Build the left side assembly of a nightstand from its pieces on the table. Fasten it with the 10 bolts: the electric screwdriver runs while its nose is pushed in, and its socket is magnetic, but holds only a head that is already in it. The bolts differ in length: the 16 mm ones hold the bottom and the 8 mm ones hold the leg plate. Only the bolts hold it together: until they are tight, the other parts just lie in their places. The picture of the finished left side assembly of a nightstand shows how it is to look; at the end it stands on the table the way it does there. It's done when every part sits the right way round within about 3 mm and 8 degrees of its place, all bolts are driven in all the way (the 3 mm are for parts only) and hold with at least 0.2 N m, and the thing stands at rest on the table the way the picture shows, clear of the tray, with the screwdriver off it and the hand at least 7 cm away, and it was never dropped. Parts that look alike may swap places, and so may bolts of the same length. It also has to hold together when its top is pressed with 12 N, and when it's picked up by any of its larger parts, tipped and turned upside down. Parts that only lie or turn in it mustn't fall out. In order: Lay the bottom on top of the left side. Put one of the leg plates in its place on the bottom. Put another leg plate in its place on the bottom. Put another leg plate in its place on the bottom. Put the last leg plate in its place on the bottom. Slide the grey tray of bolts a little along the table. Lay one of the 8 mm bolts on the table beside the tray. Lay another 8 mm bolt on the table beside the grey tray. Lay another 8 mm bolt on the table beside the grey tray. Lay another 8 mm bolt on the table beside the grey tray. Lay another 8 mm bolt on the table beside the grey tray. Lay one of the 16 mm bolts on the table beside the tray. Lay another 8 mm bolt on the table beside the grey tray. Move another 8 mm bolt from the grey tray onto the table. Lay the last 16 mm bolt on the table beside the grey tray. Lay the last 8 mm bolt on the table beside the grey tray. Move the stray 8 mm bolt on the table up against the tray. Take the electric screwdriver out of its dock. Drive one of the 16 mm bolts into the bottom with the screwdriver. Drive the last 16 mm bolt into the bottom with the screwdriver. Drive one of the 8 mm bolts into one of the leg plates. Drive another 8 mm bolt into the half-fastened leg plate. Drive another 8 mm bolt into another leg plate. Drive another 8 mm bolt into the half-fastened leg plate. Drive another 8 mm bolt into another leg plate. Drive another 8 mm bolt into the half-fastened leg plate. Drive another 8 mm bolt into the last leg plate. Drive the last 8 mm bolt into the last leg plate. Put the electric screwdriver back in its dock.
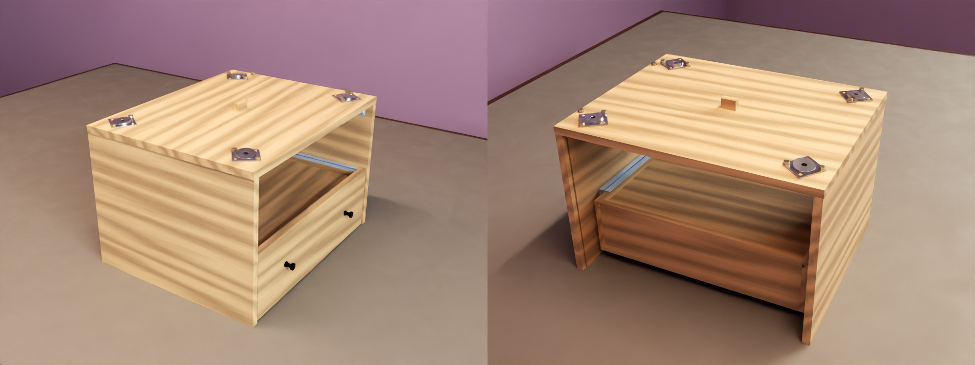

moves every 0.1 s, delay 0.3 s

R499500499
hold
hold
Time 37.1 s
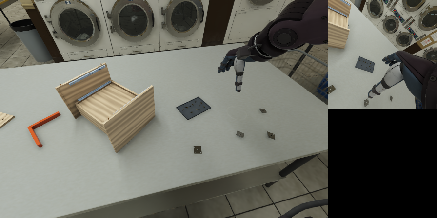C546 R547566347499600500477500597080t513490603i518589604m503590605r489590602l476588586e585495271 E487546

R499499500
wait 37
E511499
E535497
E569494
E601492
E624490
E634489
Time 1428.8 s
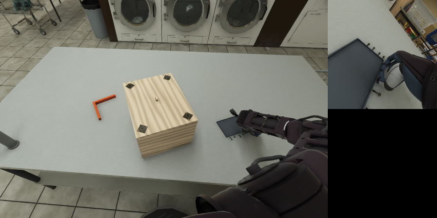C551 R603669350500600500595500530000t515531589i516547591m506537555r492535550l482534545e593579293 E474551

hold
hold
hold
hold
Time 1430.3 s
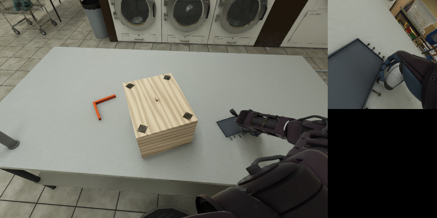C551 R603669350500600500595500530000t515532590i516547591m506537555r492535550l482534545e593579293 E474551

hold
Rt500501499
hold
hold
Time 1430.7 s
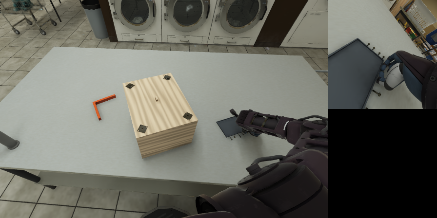C551 R603669350500600500595500530000t515531590i516547591m506537555r492535550l482534545e593579293 E474551

R499496499
R499492499t500498500i500502500
R498488497t500498501m500500501r500500501
R495485495t500498501i499502501m500499504l500499502
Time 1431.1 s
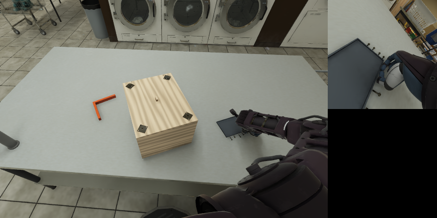C551 R603669350500600500595500530000t515532589i516547591m506537555r492535550l482534545e593579293 E474551

R491484491m500500505r500500503l500499503
R488483487t500499501m500500505l500499503
R486483485r500500503l501499502
R487484485t500499500l500500501
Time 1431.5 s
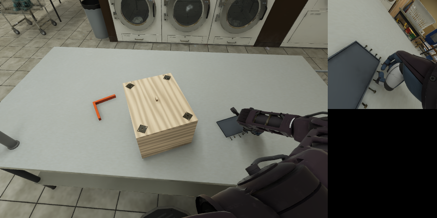C551 R601664348500600501595500530000t515530590i516549591m506537558r492535551l482533546e595575293 E474551

R491489489m500500501l500500501
R495495495r500500501l500500501
hold
hold
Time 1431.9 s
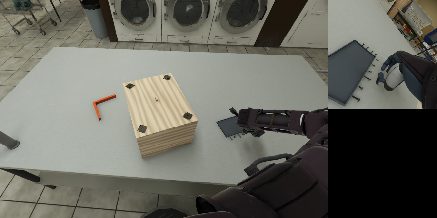C551 R596657343500600501595500530001t515529591i515550592m506537561r492535554l482533549e598567292 E474551

Rr500499501
hold
hold
hold
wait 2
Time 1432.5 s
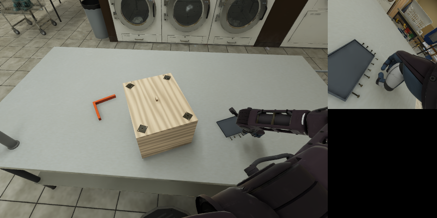C551 R596657342500600500595500530002t515529590i515550592m506537562r492534555l482533550e598566292 E474551

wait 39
Re498498503
hold
Re498495506
hold
Re498495506
hold
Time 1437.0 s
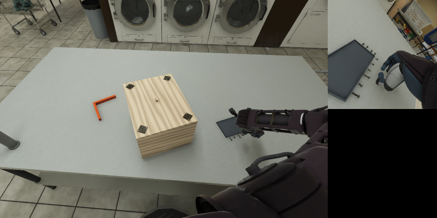C551 R596658342500600500595500530002t515529590i515550592m506537562r492534555l482533550e598566293 E474551

Re497496505
hold
hold
hold
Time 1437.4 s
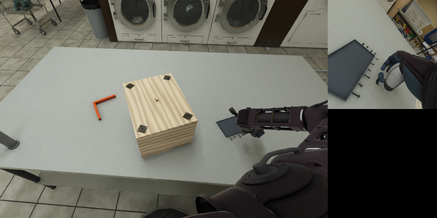C551 R596657342500600500595500530002t515529590i515550592m506537562r492534555l482533550e597563295 E474551

hold
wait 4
R500496500
R499479500
R498460500
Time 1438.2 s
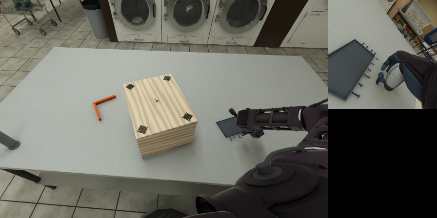C551 R596658342500600500595500530002t515529590i515550592m506537562r492534555l482533550e597563295 E474551

R499451499
R499449499
R500450500
R500451500
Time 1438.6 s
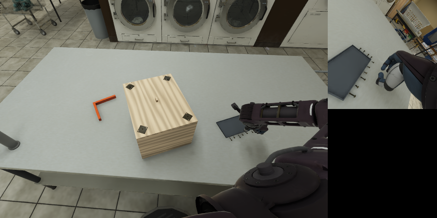C551 R596647342500600501595500530002t515529590i515550592m506537562r492534555l482533550e599557294 E474551

R500450500
R499449500
R499449500e501469487
R499454500e497467490
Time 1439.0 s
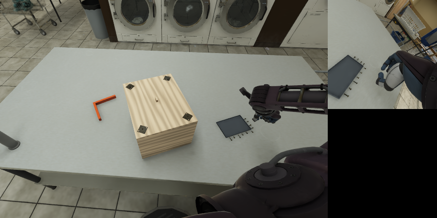C551 R596626342500600501595500530002t515529590i515550592m506537562r492534555l482533550e602544288 E474551

R499472500
R499490500
R500498501
hold
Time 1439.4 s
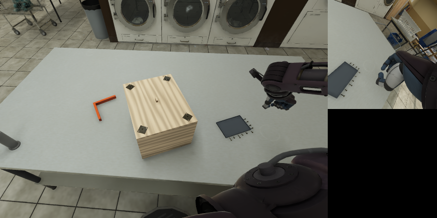C551 R596606342500600501595500530002t515529590i515550592m506537562r492534555l482533550e603531282 E474551

hold
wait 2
B501505500
B504512500
B506520500
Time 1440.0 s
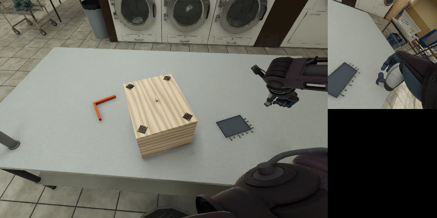C551 R596605342500600500595500530002t515529590i515550592m506537562r492534555l482533550e603529281 E474551

R495498500 B508527500
B510534500
B512541500
B514547501
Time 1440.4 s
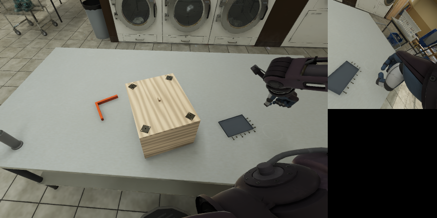C551 R596605342499600500595500530002t515529590i515550592m506537562r492534555l482533550e602529281 E474551

B516552501
B517556500
B518561500
B519564500
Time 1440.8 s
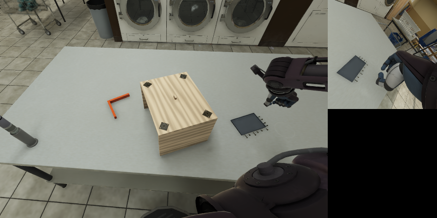C551 R596605342499600501595500530002t515529590i515550592m506537562r492534555l482533550e602529281 E474551

B520566500
B520567501
B520567501
B519566500
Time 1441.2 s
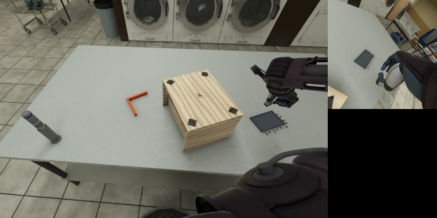C551 R596605342500600500595500530002t515529590i515550592m506537562r492534555l482533550e602529282 E474551

B519565500
B518561501
B517558500
B516554500
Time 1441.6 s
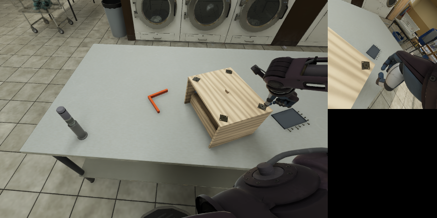C551 R596605342500600500595500530002t515529590i515550592m506537562r492534555l482533550e603529281 E474551

B515549500
B513543500
B511537500
B509530501
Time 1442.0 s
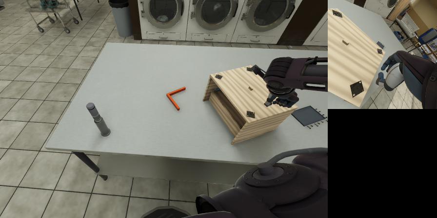C551 R597605342500600500595500530002t515529590i515550592m506537562r492534555l482533550e603529282 E474551

B507523501
B504515500
B502507500
hold
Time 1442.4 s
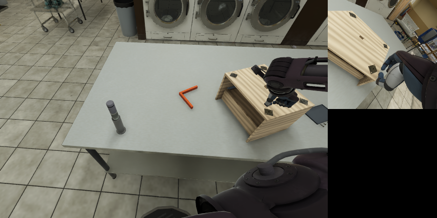C551 R597605343500600500595500530002t515529590i515550592m506537562r492534555l482533550e603529282 E474551

hold
hold
hold
hold
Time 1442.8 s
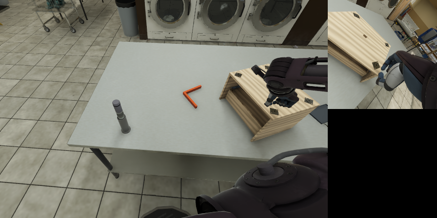C551 R597605343500600500595500530002t515529590i515550592m506537562r492534555l482533550e603529282 E474551

hold
hold
hold
hold
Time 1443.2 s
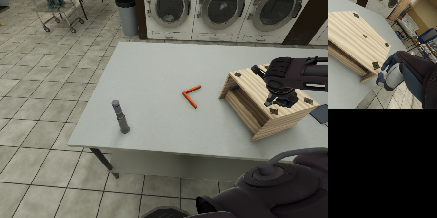C551 R596605342500600500595500530002t515529590i515550592m506537562r492534555l482533550e603529282 E474551

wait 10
Rt500499502i499503503m499500502
Rt500491509i498512510m499500512r500499505l501500502
Rt500476514i498525513m498514531r499504527l501498514
Rt499468511i502532508m498540539r496529545l498512535
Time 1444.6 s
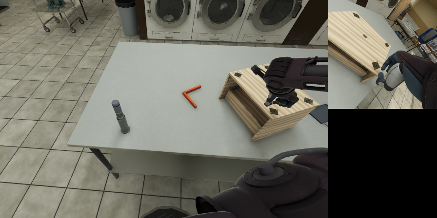C551 R596605342500600500595500530002t515529590i515550592m506537562r492534555l482533550e603529282 E474551

Rt499471504m498549528r497549538l494541537
Rt498483499i504511500m500533512r498547518l494552520
Ri502506499m501517500r501526503l495539502
Rm501508499r501514499l500518495
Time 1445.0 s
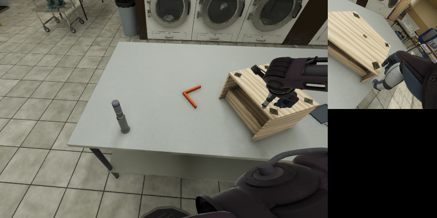C551 R596605342500600500595500530044t515507605i514575606m503550595r491538585l483531568e603529282 E474551

hold
Rl501504498
hold
Rl499504498
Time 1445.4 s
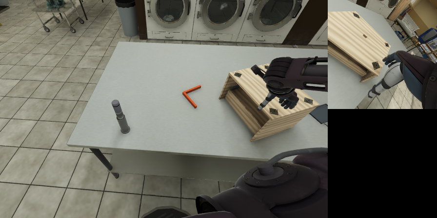C551 R596605342500600500595500530080t513490603i517589604m504587605r489586603l476584588e603529282 E474551

hold
hold
hold
hold
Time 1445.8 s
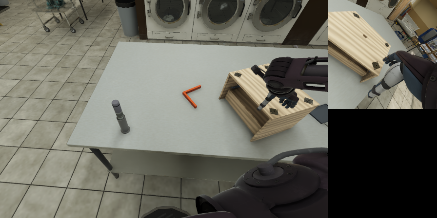C551 R596605342500600500595500530080t513490603i517590604m504590605r489590603l477587586e603529282 E474551

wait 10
R492502503499492498500e498499505
R482505508497481496500e494496512
R474508512495473494500e491495518
R471508514494470494500e489495519
R472508514494470494500e491500516
R473508513495470494500
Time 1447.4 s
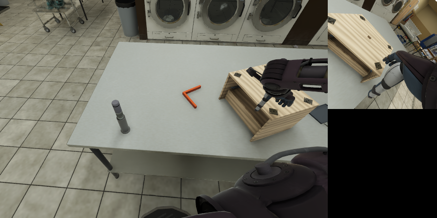C551 R593606344502600499591498542080t513490603i517590604m504590605r489590603l476588586e601528284 E474551

R472508512495471494500
R469508512495471494500
R466509511497470493500
R464509508499470492500
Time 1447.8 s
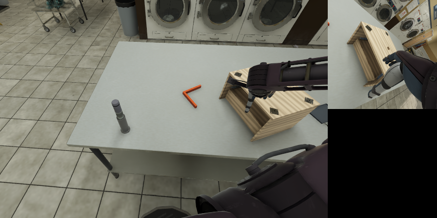C551 R582609349514599493564496577080t513490603i517590604m504590605r489590603l476588586e598528291 E474551

R462509505501471491500
R460509505501471491500
R459509506501471491500
R459509505501471491500e492548500
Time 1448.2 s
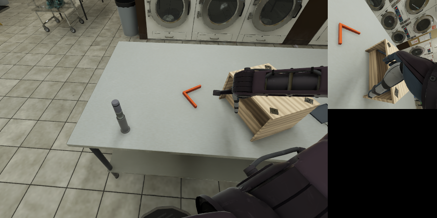C551 R569613354527596497526496596080t513490603i517590604m504590605r489590603l476588586e599540294 E474551

R457509503502470491500
R455510501503471491500
R453510498505472491500
R452508496507473490500
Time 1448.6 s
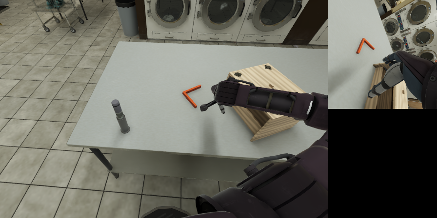C551 R553617356538592512483494598080t513490603i517590604m504590605r489590603l476588586e598564294 E474551

R450508493509474490500
R448508491510475490500
R448508490510475491500e478532502
R451508490510475491500
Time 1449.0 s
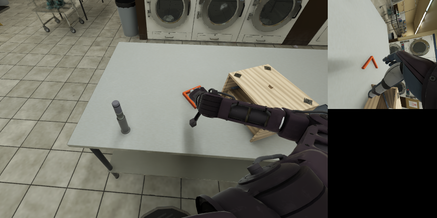C551 R534622356541584534444493583080t513490603i517590604m504590605r489590603l476588586e591579296 E474551

R453509490510475491500
R453508490511475491500
R453508487513477491500
R453509483515480492500
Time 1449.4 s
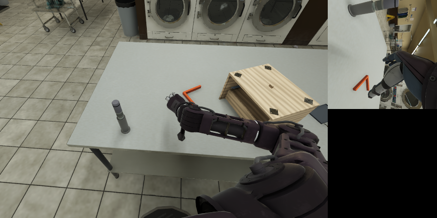C551 R513624353535572560418493556080t513490603i517590604m504590605r489590603l476588586e581592297 E474551

R454509480516483494500
R455509479517484494500
R455509477518483494500e477518494
R455510476518483494500
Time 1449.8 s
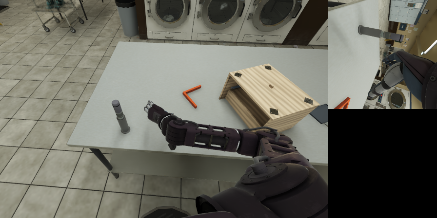C551 R493627349520555581403498525080t513490603i517590604m504590605r489590603l476588586e572600297 E474551

R456510477517483494500
R456510479517483493500
R462509487515485494500
R470507497511489496500
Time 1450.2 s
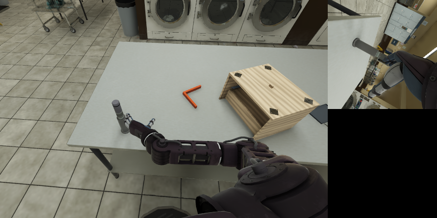C551 R473630340503531595400503502080t513490603i517590604m504590605r489590603l476588586e561609294 E474551

R480505510506494498500
R488503522e490494513
R495501521500499500500
R498500510
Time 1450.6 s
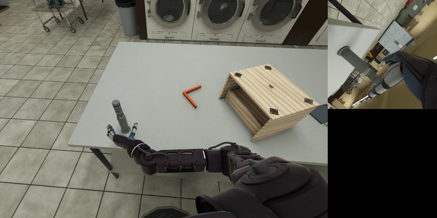C551 R457633335484510598402513483080t513490603i517590604m504590605r489590603l476588586e552613294 E474551

hold
hold
hold
R500500500
